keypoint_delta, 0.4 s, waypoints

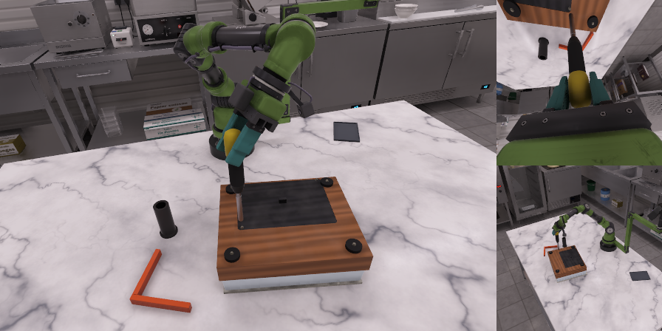R -48 287 446, -54 80 -24, 40 0 -91, 39. Camera 592, -3 58 81, 100 5 0

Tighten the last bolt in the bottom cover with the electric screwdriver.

R500504500504500492496500510
